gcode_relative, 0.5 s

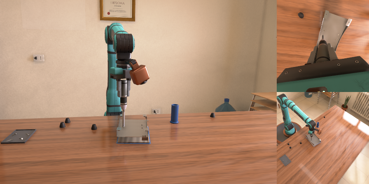R 581 -254 196, 0 0 -100, 12 99 0, 30. Base. Camera 1427 -802 418, -78 58 -21, 59 80 2

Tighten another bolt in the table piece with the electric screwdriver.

G91 G1 X2.8 Y-0.2 Z-2.5 A0.0 B0.0 C0.0 S0.0
